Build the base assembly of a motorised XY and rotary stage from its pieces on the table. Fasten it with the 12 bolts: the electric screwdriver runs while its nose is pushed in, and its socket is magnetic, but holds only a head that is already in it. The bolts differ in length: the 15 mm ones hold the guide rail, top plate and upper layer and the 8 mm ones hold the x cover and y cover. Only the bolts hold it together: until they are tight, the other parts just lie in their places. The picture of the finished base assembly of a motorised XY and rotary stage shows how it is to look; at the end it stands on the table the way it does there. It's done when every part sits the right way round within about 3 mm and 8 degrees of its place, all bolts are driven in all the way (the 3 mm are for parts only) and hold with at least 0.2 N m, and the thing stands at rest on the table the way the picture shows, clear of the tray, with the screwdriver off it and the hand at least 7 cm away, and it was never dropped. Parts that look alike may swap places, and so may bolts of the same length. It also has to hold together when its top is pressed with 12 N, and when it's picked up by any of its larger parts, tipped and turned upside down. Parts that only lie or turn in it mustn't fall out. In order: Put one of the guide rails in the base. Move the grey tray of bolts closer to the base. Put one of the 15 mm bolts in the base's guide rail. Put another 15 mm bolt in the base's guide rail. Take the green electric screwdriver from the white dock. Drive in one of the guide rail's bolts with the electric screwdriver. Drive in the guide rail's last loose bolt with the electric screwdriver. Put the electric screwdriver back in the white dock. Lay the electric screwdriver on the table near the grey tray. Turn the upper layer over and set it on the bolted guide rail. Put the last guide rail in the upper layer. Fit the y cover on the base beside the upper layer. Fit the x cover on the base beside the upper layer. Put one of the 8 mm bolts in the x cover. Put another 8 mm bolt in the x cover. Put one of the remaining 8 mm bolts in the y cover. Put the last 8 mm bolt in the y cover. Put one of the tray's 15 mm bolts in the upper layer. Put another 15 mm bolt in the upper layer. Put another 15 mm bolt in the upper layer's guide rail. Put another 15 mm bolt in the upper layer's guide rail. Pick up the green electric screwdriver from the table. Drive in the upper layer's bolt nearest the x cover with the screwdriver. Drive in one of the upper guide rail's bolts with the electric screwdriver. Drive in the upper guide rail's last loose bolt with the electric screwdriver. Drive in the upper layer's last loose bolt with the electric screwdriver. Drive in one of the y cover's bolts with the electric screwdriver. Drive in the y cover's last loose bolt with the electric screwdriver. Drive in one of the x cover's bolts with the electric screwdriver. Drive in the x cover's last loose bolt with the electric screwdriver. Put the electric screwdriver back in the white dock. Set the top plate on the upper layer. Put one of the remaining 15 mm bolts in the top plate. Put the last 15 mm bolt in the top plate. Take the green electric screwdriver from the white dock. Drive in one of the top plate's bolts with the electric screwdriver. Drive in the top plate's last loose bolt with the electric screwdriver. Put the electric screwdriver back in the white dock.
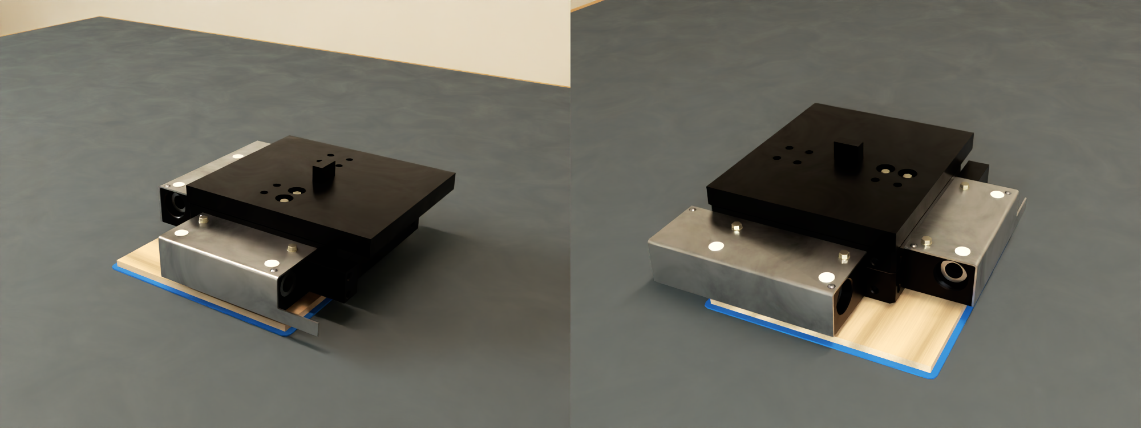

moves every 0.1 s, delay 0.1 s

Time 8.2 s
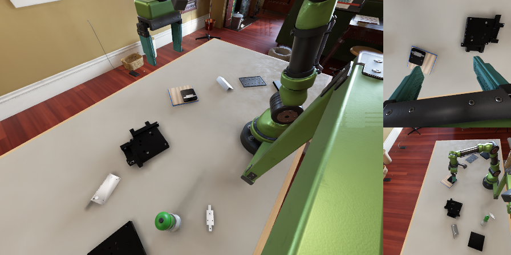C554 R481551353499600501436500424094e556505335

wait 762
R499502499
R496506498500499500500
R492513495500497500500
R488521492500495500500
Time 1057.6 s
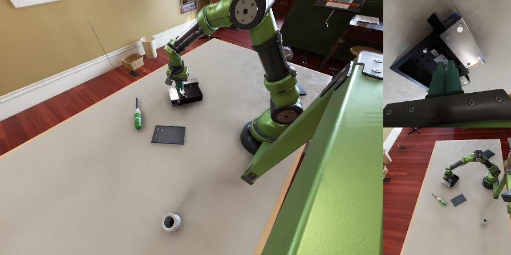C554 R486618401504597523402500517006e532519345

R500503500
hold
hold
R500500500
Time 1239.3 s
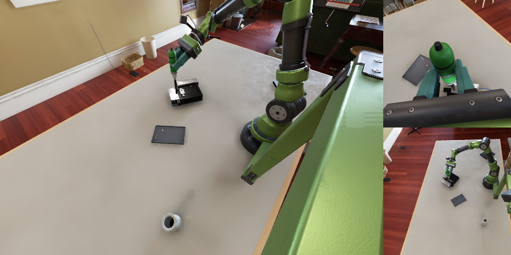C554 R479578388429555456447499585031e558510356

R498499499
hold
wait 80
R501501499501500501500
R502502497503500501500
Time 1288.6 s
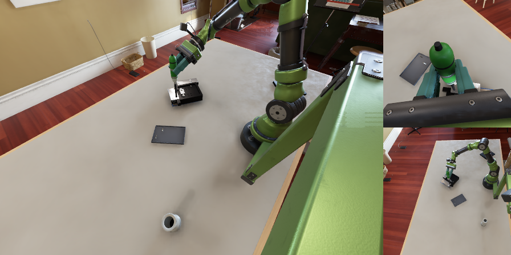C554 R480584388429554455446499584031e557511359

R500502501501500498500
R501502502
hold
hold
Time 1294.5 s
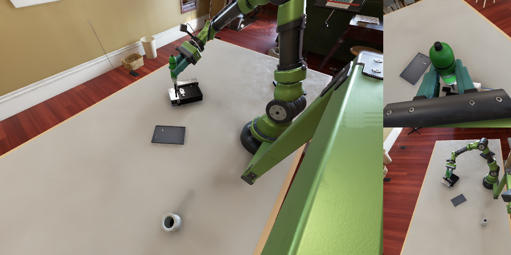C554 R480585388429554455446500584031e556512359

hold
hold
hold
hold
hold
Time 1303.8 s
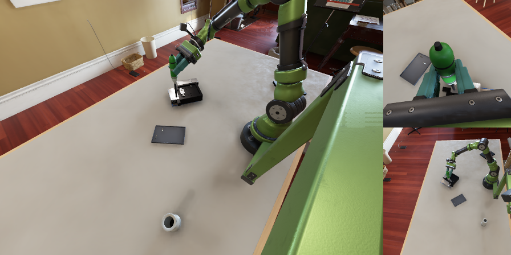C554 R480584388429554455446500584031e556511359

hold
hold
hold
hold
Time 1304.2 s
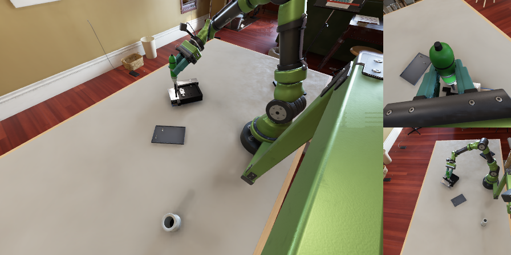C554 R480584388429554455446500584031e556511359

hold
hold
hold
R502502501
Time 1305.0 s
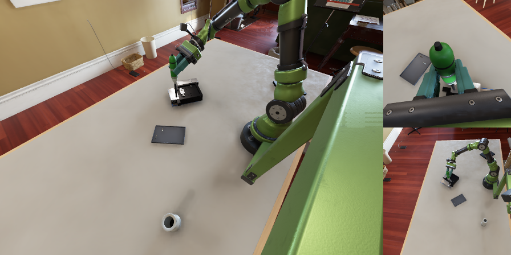C554 R480584388429554455446499584031e556511359

hold
hold
hold
hold
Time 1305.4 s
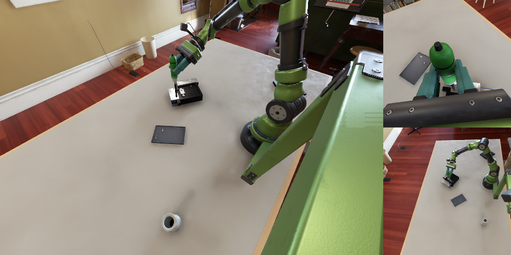C554 R480584388429554455446499584031e557511359

hold
R501504501
R501507501
R502507501
R502507502
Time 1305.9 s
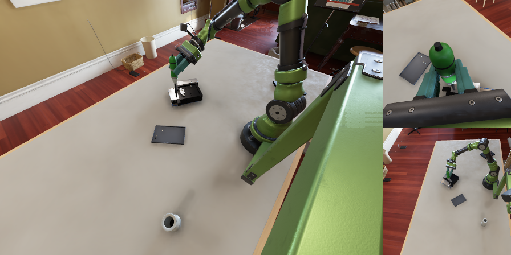C554 R480585388429555456446499584031e556511359

R502507501
R501508501
R501509501
hold
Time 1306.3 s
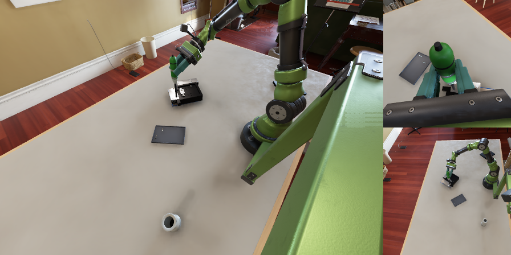C554 R480585388429554455446499584031e556511359

hold
hold
hold
hold
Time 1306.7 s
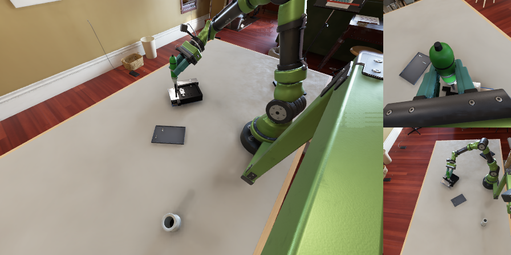C554 R480585388429554455446499584031e556511359

R501510501
hold
hold
R502509500
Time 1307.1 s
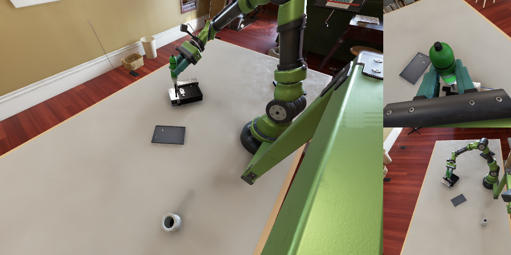C554 R480585388429554455446499584031e556511359

hold
R501510501
hold
hold
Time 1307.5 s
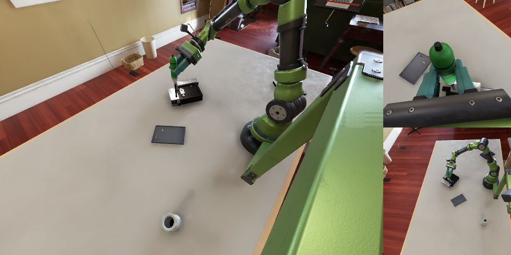C554 R480585388429554455446499584031e556511359

hold
R501509500
hold
hold
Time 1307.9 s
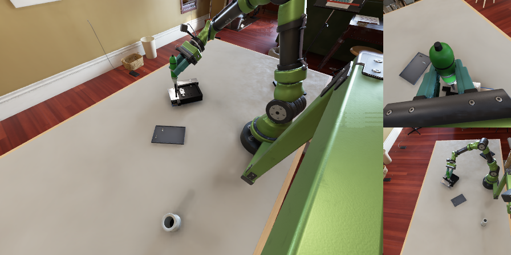C554 R480585388429554455446499584031e556511359

hold
hold
hold
hold
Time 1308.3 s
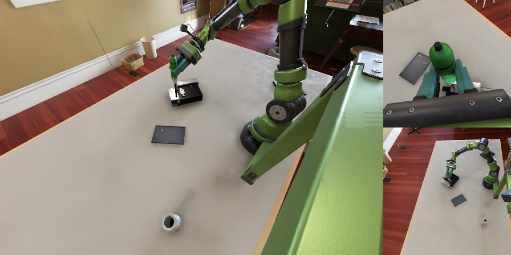C554 R480585388429554455446499584031e556511359

hold
hold
hold
hold
hold
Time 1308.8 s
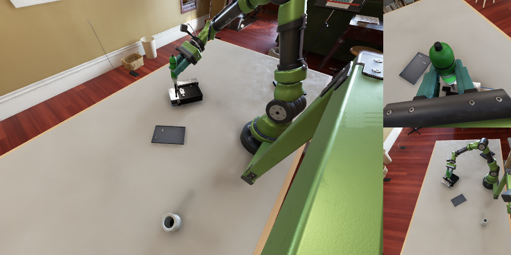C554 R480585388429554455446499584031e556511359

hold
hold
hold
hold
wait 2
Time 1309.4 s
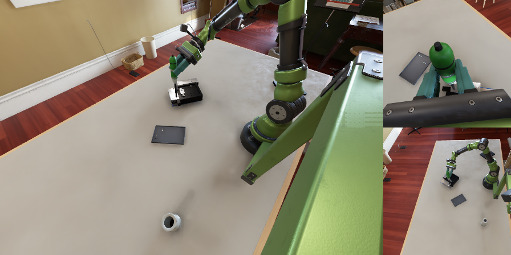C554 R480585388429554455446499584031e556511359

hold
hold
hold
hold
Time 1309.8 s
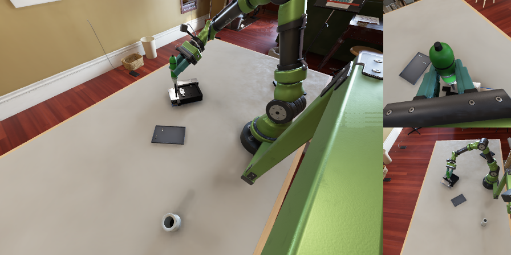C554 R480585388429554455446499584031e556511359

hold
hold
hold
hold
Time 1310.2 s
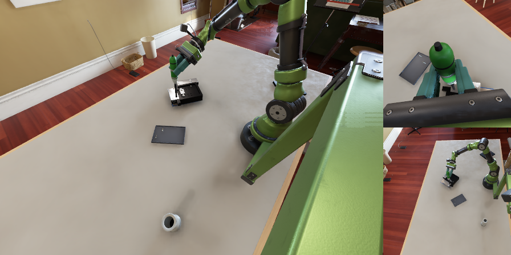C554 R480585388429554455446499584031e556511359

hold
hold
hold
hold
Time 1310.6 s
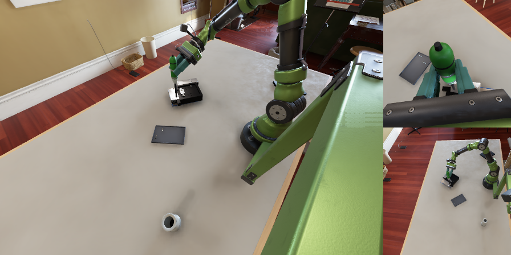C554 R480585388429554455446499584031e556511359

hold
hold
hold
hold
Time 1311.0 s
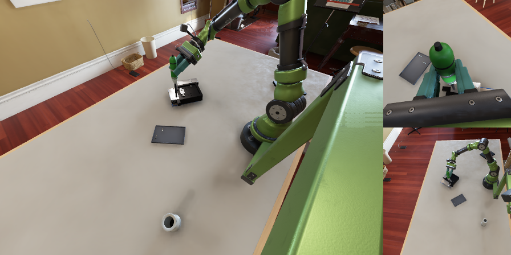C554 R480585388429554455446499584031e556511359

hold
hold
hold
hold
hold
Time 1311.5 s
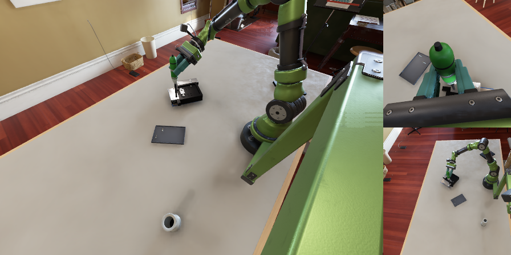C554 R480585388429554455446499584031e556511359

hold
hold
hold
hold
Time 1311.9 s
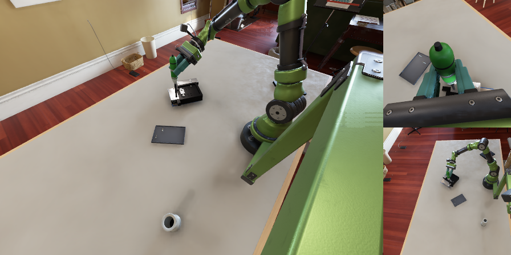C554 R480585388429554455446499584031e556511359

hold
hold
hold
hold
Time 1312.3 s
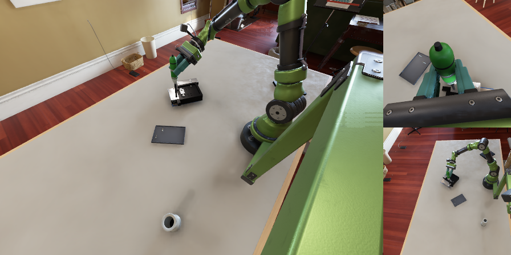C554 R480585388429554455446499584031e556511359

hold
hold
hold
hold
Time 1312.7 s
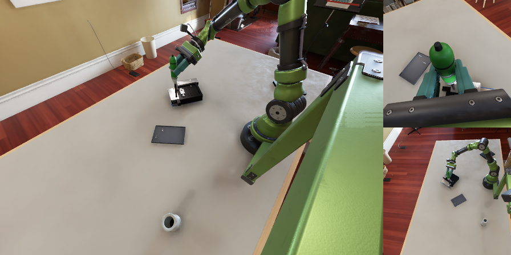C554 R480585388429554455446499584031e556511359

hold
hold
hold
hold
hold
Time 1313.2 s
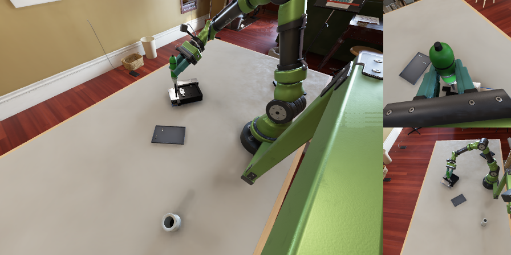C554 R480585388429554455446499584031e556511359

hold
hold
hold
hold
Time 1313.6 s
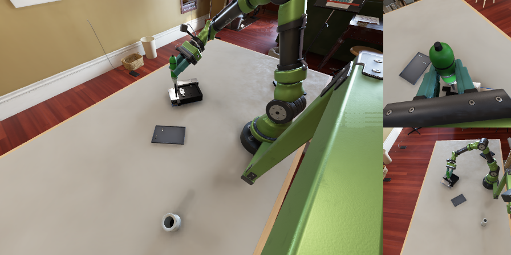C554 R480585388429554455446499584031e556511359

hold
hold
hold
hold
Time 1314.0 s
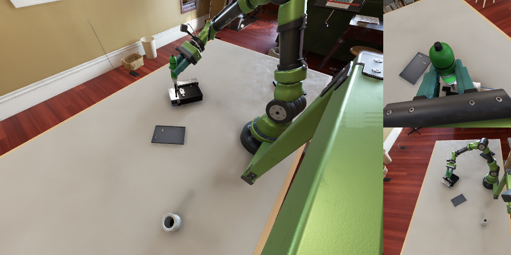C554 R480585388429554455446499584031e556511359

hold
hold
hold
R502507501
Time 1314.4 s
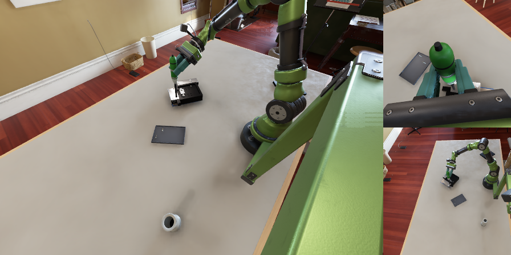C554 R480585388429554455446499584031e556511359

R502506501
R501505501
R501504501
R501503501
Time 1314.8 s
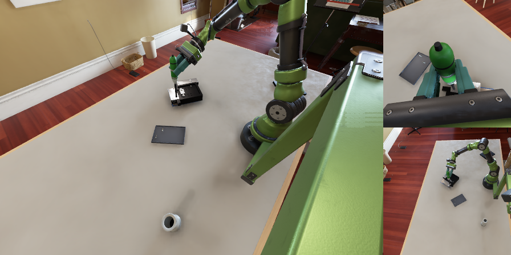C554 R480585388429554455446499584031e556511359

R502503501
hold
hold
hold
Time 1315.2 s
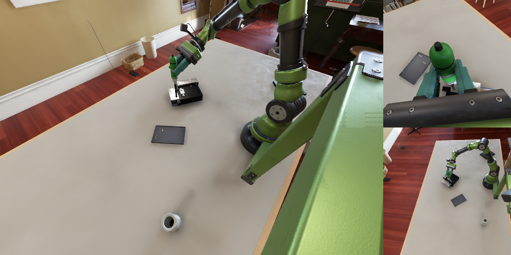C554 R480584388429554455446499584031e557511359

hold
hold
hold
hold
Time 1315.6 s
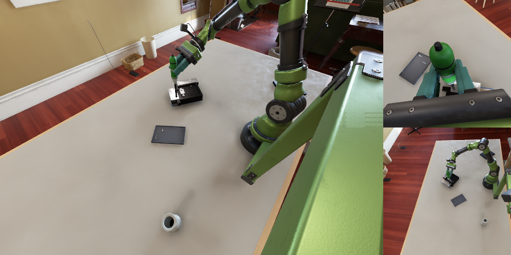C554 R480584388429554455446499584031e557511359

hold
hold
hold
hold
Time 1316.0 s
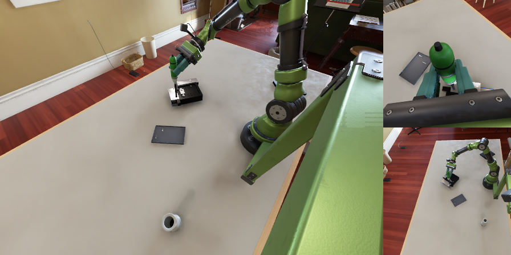C554 R480584388429554455446499584031e557511359

hold
hold
hold
hold
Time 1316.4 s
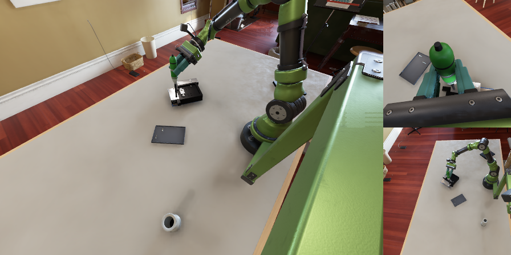C554 R480584388429554455446499584031e557511359

hold
hold
hold
hold
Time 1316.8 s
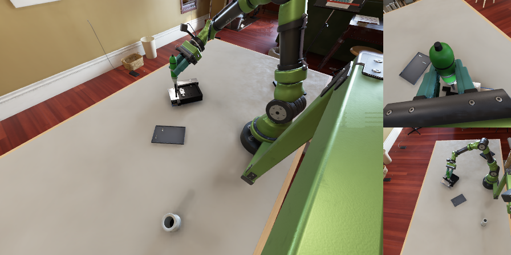C554 R480584388429554455446499584031e557511359

hold
hold
hold
hold
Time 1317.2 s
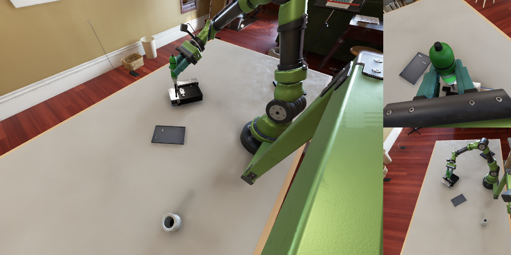C554 R480584388429554455446499584031e557511359

hold
hold
hold
hold
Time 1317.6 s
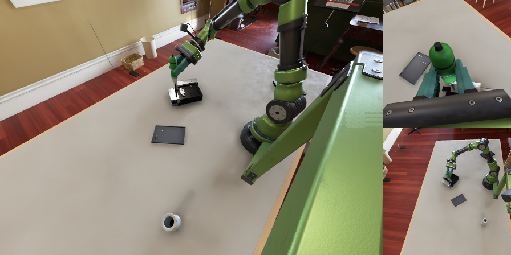C554 R480584388429554455446499584031e557511359

hold
hold
hold
hold
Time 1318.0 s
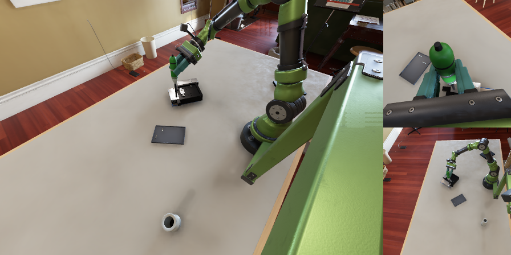C554 R480584388429554455446499584031e557511359

hold
hold
hold
hold
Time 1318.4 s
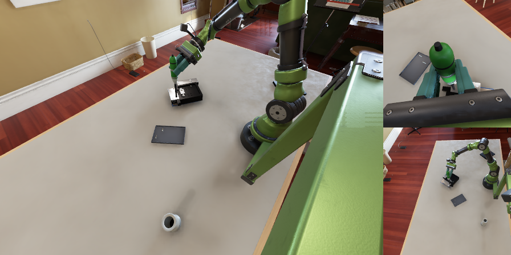C554 R480584388429554455446499584031e557511359

hold
hold
hold
hold
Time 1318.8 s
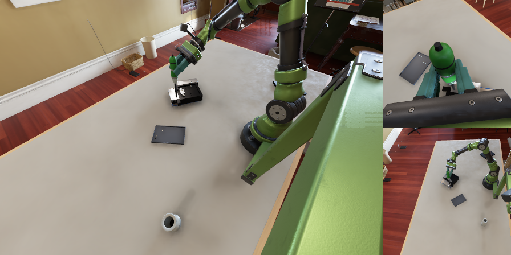C554 R480584388429554455446499584031e557511359

hold
hold
hold
hold
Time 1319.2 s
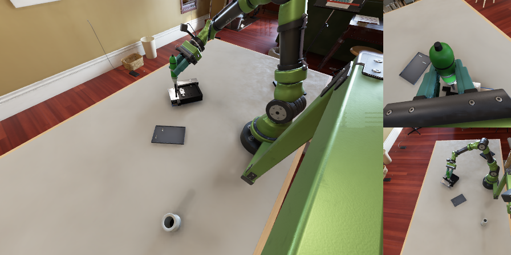C554 R480584388429554455446499584031e557511359

hold
hold
hold
hold
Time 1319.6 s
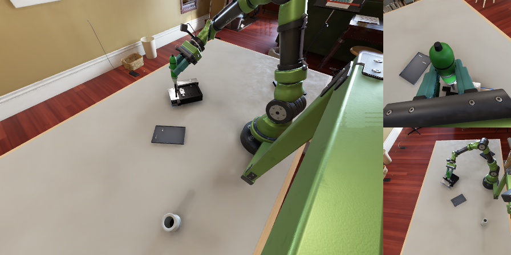C554 R480584388429554455446499584031e557511359

hold
hold
hold
hold
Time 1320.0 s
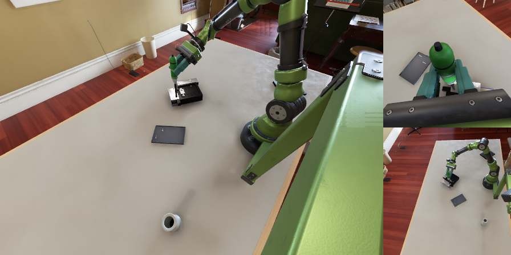C554 R480584388429554455446499584031e557511359

hold
hold
hold
hold
